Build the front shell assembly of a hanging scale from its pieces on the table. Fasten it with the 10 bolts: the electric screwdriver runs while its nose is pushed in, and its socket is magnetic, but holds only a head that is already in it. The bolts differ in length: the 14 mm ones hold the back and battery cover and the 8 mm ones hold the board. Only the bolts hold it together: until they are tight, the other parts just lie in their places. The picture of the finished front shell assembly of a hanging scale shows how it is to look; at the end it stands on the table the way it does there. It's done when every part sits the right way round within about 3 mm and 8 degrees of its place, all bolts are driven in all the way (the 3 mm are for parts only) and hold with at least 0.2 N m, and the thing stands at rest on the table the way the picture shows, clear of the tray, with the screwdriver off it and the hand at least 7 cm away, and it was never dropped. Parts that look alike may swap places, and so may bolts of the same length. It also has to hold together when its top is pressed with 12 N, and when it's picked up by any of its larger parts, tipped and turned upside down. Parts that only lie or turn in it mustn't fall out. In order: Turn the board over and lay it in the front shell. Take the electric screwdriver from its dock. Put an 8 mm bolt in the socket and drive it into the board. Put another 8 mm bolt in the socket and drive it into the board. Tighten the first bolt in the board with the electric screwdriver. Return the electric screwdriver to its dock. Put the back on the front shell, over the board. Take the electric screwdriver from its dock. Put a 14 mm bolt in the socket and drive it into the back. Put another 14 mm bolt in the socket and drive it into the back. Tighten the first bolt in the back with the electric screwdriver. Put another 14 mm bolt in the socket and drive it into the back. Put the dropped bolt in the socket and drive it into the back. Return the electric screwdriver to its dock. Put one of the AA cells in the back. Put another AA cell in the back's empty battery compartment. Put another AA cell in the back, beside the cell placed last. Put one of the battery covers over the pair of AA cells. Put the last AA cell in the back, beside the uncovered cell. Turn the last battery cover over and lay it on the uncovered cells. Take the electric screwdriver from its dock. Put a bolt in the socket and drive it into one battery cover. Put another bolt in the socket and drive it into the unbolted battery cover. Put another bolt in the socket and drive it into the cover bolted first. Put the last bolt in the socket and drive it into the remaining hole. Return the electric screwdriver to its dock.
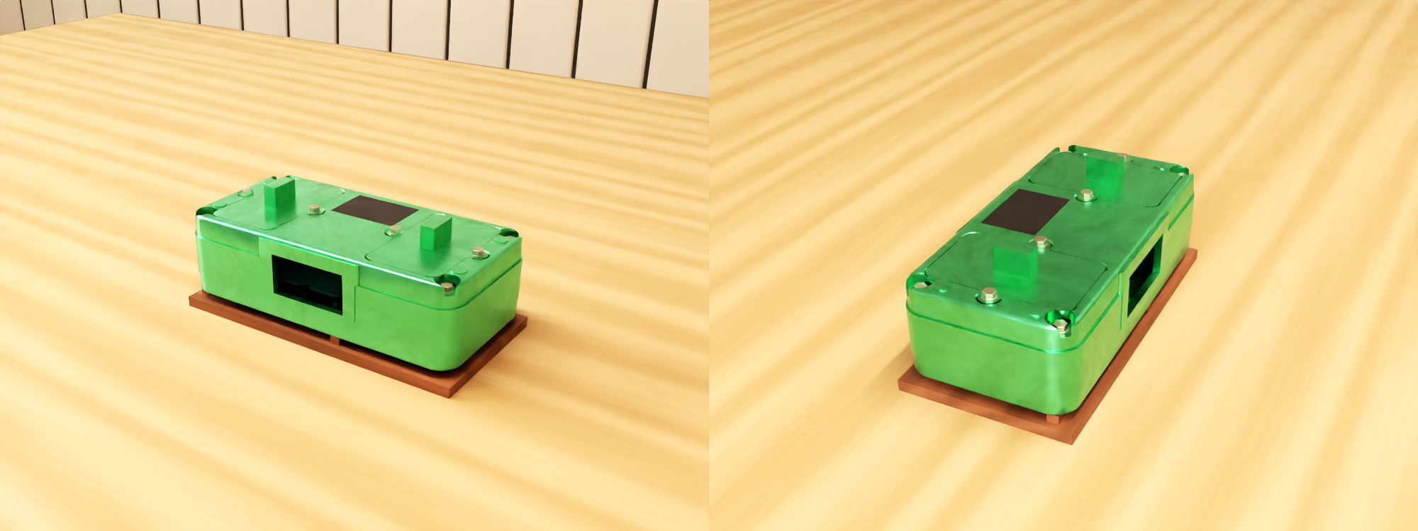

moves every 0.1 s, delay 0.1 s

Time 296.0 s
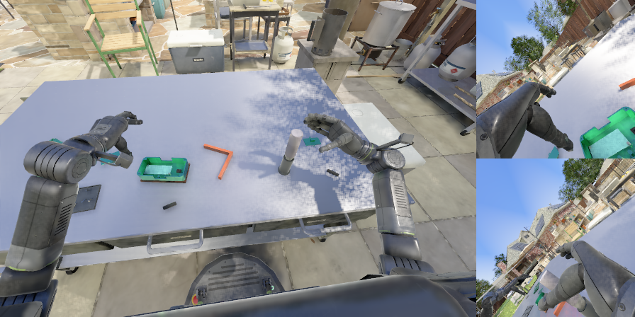C553 R560594344401492488489481598096t515487623i521605624m504606625r487607622l472605602e595621252 L420600345496588547489546412096t516512623i523396625m506394625r490460566l479461559e393614242 E493550

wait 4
R499498500 Lt500499500i500499500m500501500
R499493500501501498500 L500500501
R499486500501501496500 L500501502499501500500
R499472501502502493500 L500503505498502500500
R497460502504502491500 L499505507497502500500
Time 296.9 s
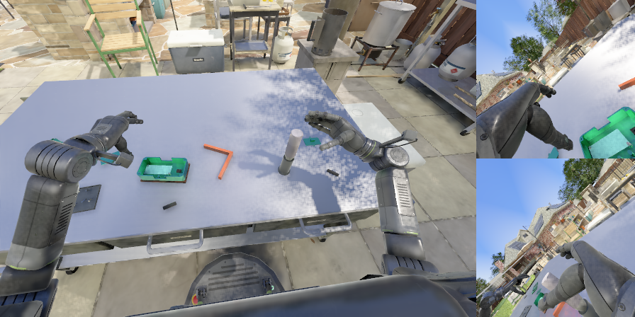C553 R560591344401495488490481598096t515487623i521605624m504606625r487607622l472605602e596620252 L420601345496588547489546412096t516511623i523395625m506394625r490460566l479461559e393614242 E493550

R497447503505503488500e529476512 L500507510496503500500
R497442503505504486500 L500508512495504501500
R496444504507505483500 L501510515494505501500
R495455505508505480500 L501512517494506501500
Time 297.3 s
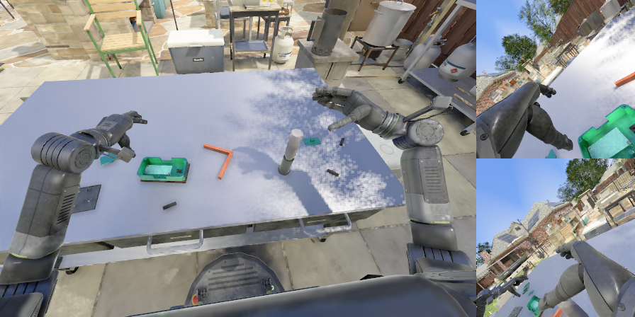C553 R559570345401514493490476597096t515487623i521605624m504606625r487607622l472605602e607611257 L420604350497591541484540410096t515511623i523395625m506395625r490460566l479461559e392612246 E493550

R494471506509506477500 L501514519493507500500
R494485507509506476500 L501515521492508501500
R494494507509506476500 L501515522491508501500
R494496506510507475500 L501516524491508501500
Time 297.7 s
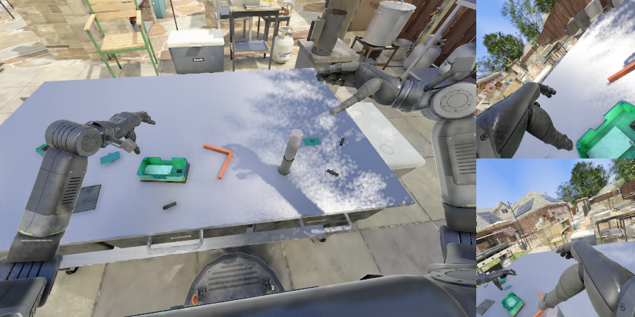C553 R556561348411544504488468594096t515487623i521605624m504606625r487607622l472605602e618597263 L421610357500595531474530408096t516511623i523395625m506395625r490460566l479461559e392609254 E493550

R493497506510507474500 L501516524491508500500
R492496506510507474500 L501516524491508501500
R492496506510506475500 L500515523491508501500
R492497505510506475500 L501516522492508501500
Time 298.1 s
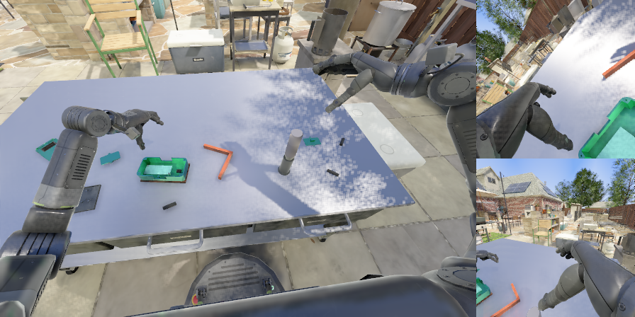C553 R555562351429569517485462591096t515487623i521605624m504606625r487607622l472605602e624584265 L422617365501598519465519408096t516511623i523395625m506395625r490460566l479461559e394604265 E493550

R492498505510506474500 L501515520493507501500
R492501506510507474500 L501513517493506501500
R492510506510507475500 L500510515494506500500
R492519506509506477500 L500509512495505500500
